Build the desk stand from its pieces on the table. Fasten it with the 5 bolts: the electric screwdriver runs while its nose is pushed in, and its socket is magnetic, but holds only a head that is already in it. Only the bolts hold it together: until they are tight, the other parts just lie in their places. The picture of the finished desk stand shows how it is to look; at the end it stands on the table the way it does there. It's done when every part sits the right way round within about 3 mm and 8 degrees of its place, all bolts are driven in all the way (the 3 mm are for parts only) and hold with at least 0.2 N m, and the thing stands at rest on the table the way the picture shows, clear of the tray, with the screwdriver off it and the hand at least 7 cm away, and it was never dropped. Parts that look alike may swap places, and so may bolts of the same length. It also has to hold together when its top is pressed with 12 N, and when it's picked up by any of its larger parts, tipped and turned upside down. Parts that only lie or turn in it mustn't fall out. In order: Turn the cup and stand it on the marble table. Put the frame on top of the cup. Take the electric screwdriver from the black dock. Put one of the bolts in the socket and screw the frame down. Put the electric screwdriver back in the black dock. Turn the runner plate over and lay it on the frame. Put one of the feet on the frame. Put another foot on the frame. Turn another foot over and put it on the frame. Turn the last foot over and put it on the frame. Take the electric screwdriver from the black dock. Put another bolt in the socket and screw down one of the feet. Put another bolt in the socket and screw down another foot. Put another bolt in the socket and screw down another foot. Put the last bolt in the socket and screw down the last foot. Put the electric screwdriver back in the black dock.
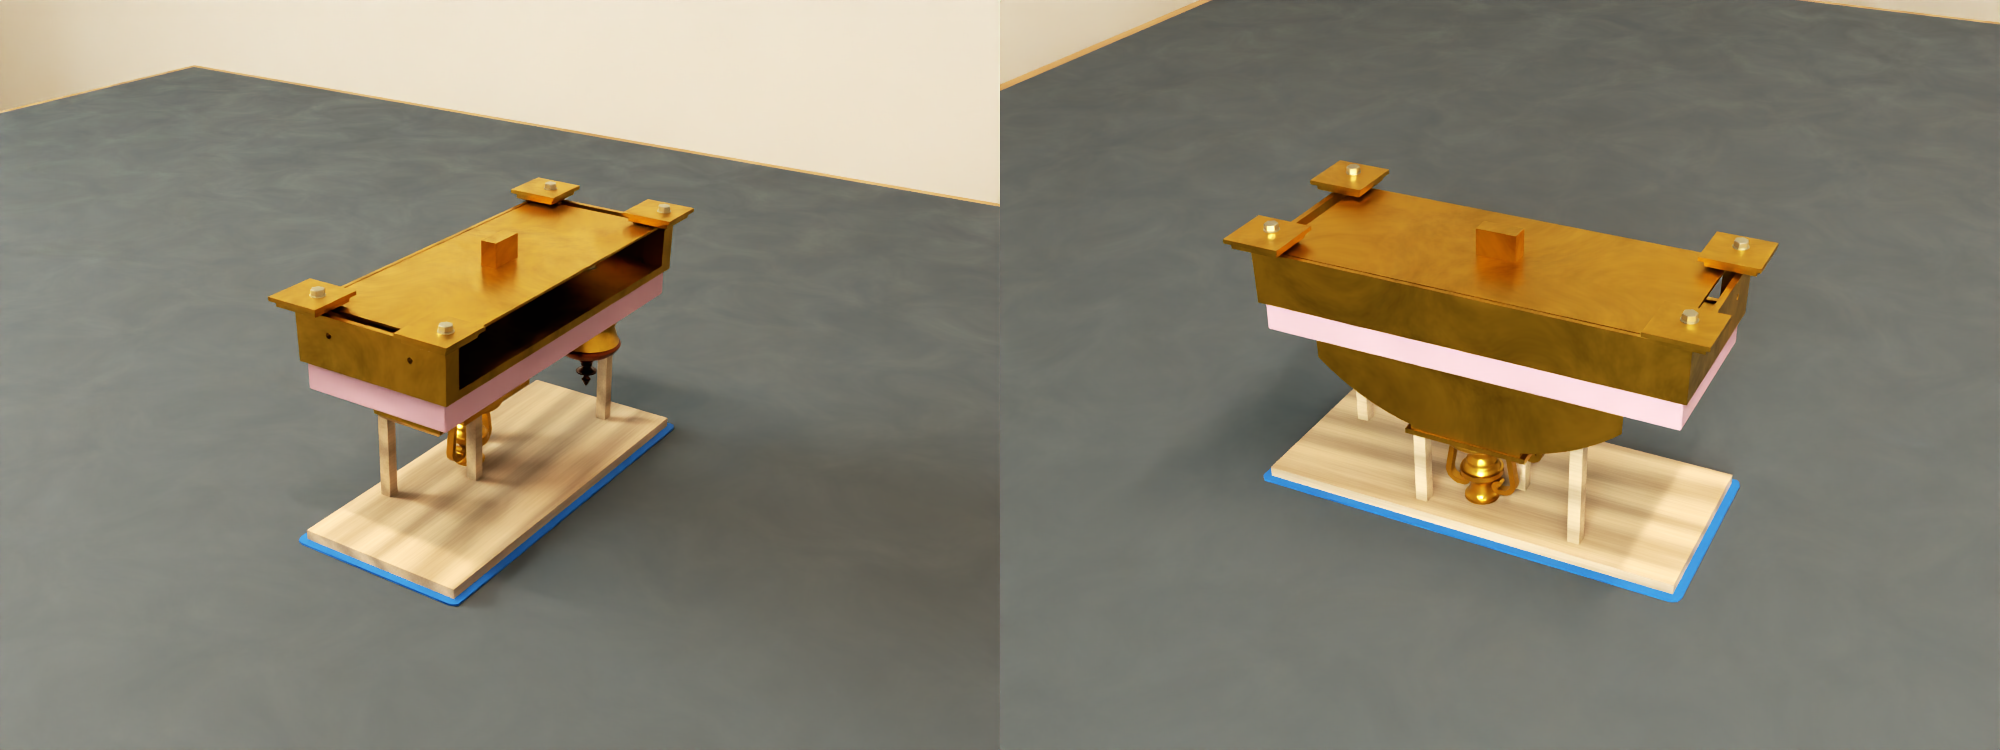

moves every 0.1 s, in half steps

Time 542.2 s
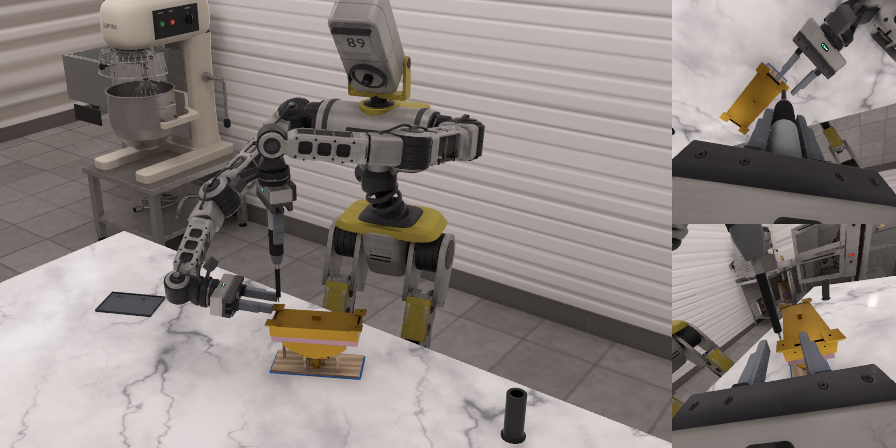C524 R462728646598512485485500401042e424694720 L463690648499600499464500593031e535644658

R513504499 L500508500
R506504500
hold
L500500500
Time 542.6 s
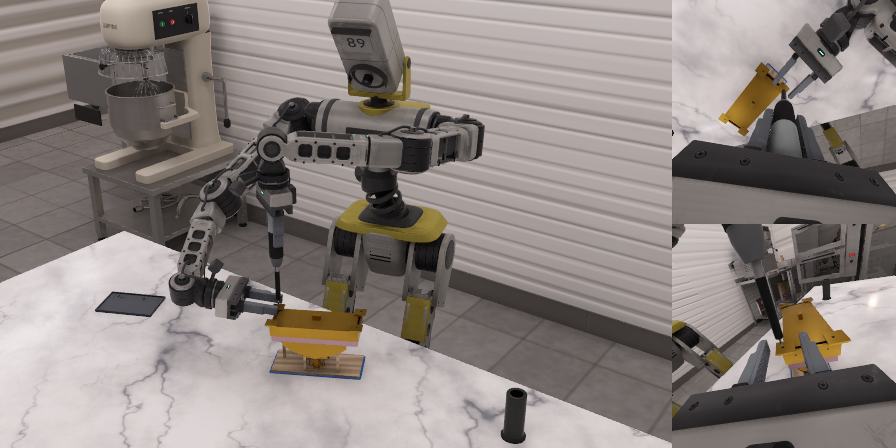C524 R464728646598512485485500401042e425695720 L463691647499600499464500593031e535645658

L500502500
L500502500
L500502500
L500502500
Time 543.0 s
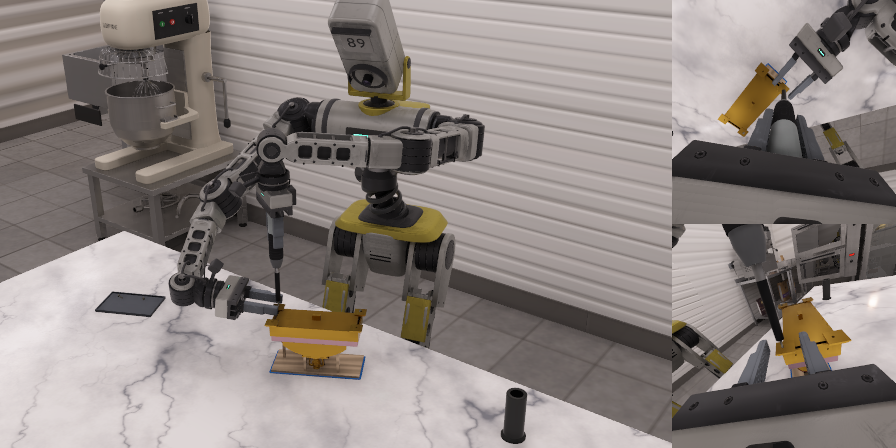C524 R464728646598512485485500401042e425695720 L463692647499600499464500593031e535645658

L501502502
hold
hold
hold
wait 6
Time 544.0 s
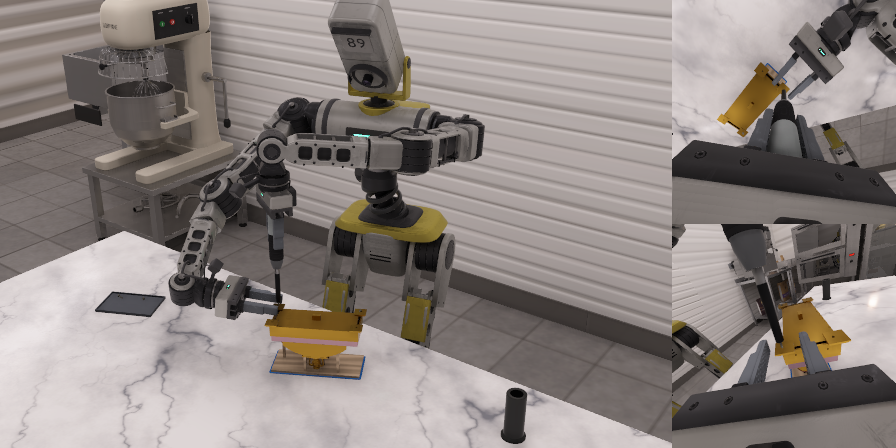C524 R464728646598512485485500401042e425695720 L463693648499600499464500593031e535646658

R502500499498500501494 L502498499
hold
R500500500500500500500 L500500500
L500500500
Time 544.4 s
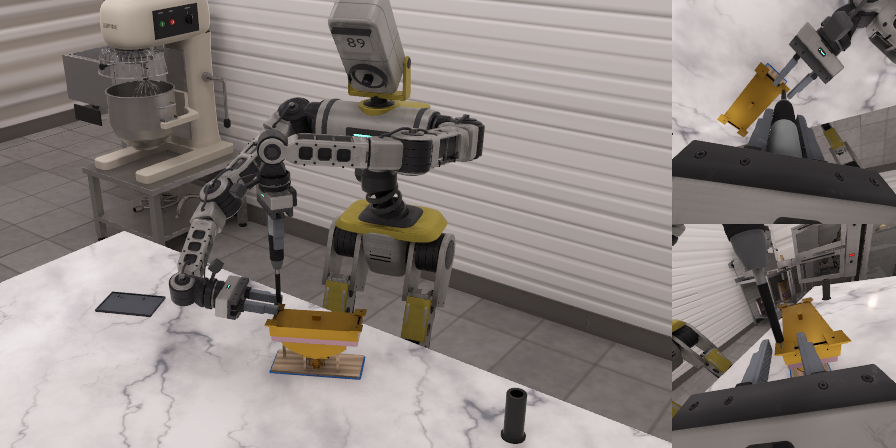C524 R464729646598512485485500401036e425695720 L464693648499600499464500593031e535646657

hold
L500500500
L500502500
hold
L500500500
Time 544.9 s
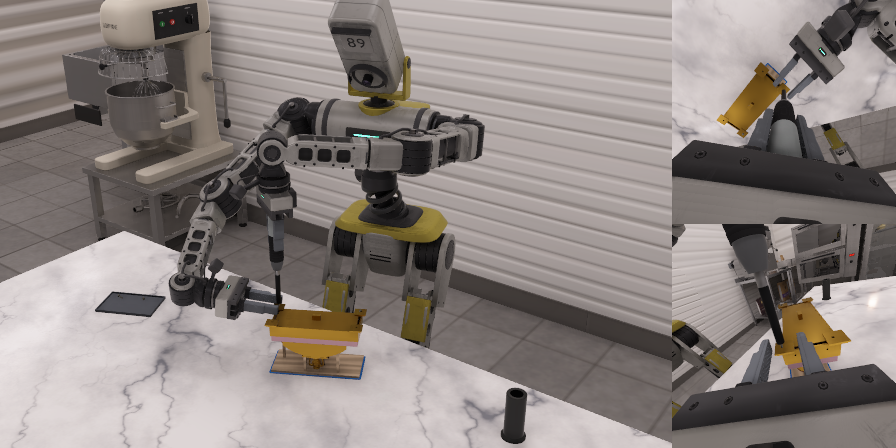C524 R464729646598512485485500401036e425695720 L463693647499600499464500593031e535646657

L500500500
hold
L500500500
R501498502500500500464 L500500500
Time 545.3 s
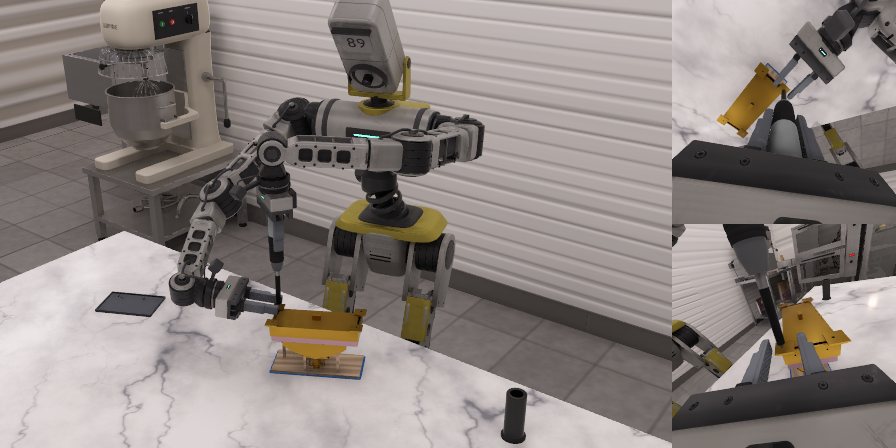C524 R464728646598512485485500401036e425695720 L463694647499600499464500593031e535646657

L500502500
R500500500
hold
hold
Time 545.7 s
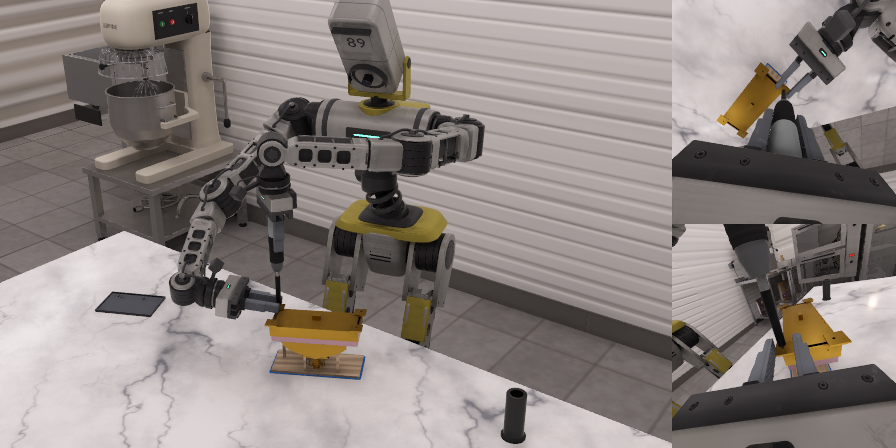C524 R465728646598512485485500401025e425695720 L463694647499600499464500593031e535646657

hold
hold
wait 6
L500502500
L500506500
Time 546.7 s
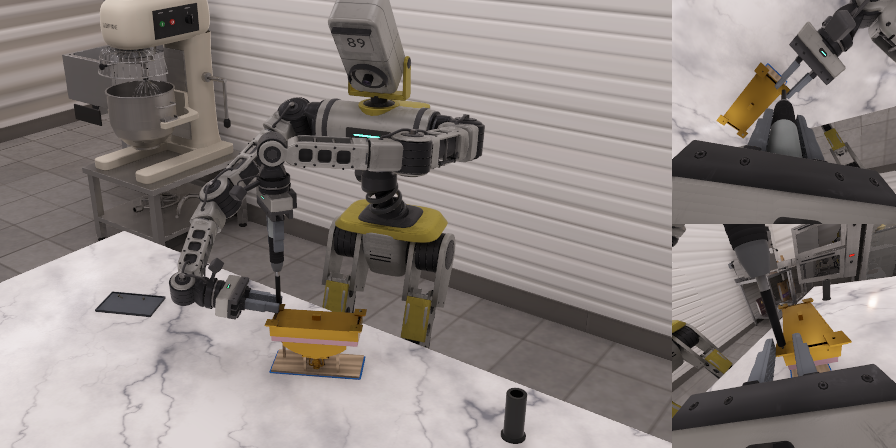C524 R465728646598512485485500401025e425695720 L464694647499600499464501593031e535646657

L500508500
L499508498
L499508498
L498508501
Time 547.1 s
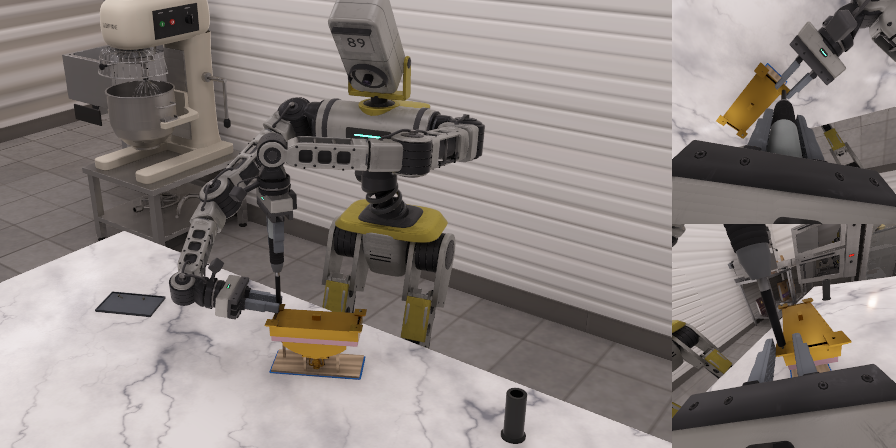C524 R464728646598512485485500401025e425695720 L463694647499600499464500593031e535647657

L498510501
hold
L499510498
hold
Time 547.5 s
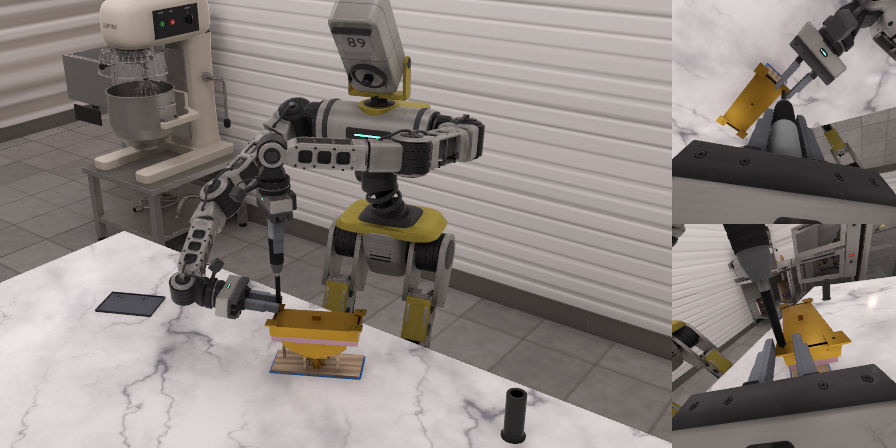C524 R464728646598512485485500401025e425695720 L463695647499600499464501593031e535647657

L500510500
L500510500
hold
L499510498
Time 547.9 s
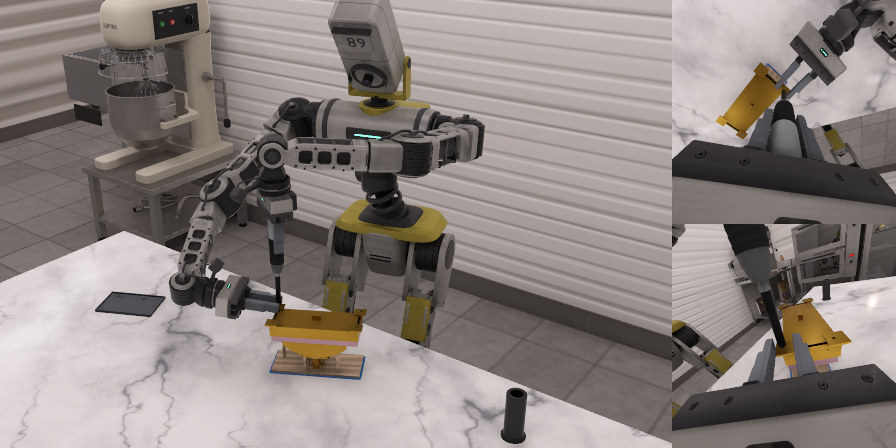C524 R464728646598512485485500401025e425695720 L463695647499600499464501593031e535647657

hold
L500512500
hold
hold
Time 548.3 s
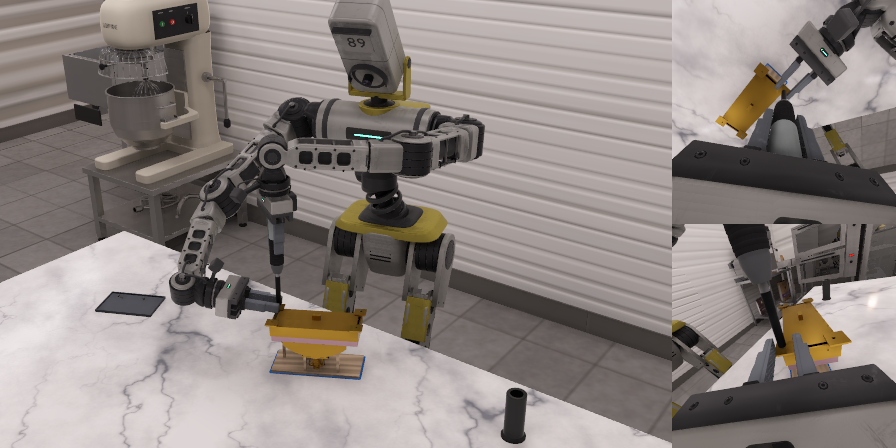C524 R465728646598512485485500401025e425695720 L464695647499600499464501593031e535647657

hold
hold
hold
hold
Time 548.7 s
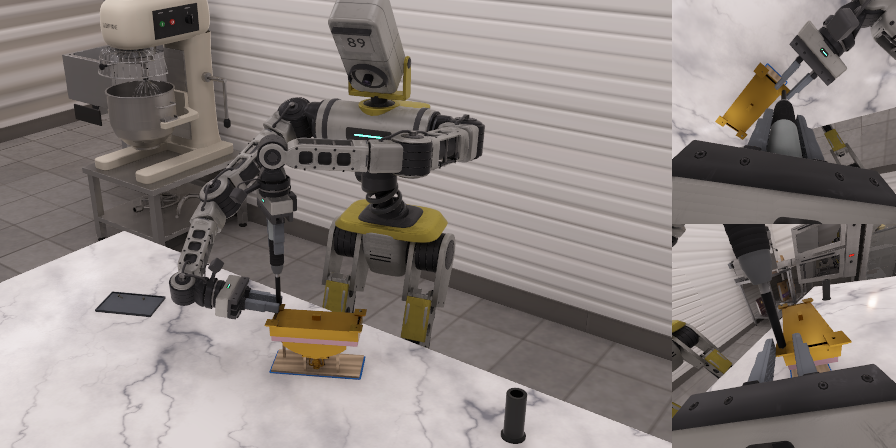C524 R465728646598512485485500401025e425695720 L464695647499600499464501593031e535647657

hold
L497510499
hold
L500510500
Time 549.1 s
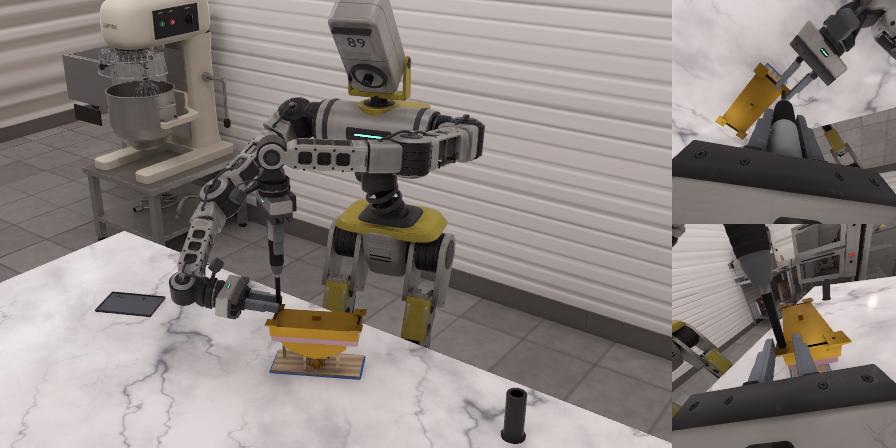C524 R464728646598512485485500401025e425695720 L463696647499600499464500593031e535647657

L500510500
hold
hold
L500512500
